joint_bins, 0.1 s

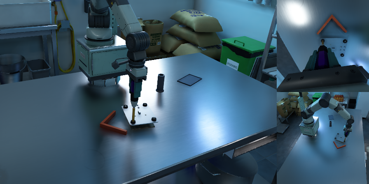R joints 22 47 22 90 -22 48 -79, 534 -96 189, 0 0 -100, -100 4 0, 32. Camera 1450 -645 749, -75 47 -46, 50 86 6

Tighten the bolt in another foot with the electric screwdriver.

128 128 128 128 128 128 128 0
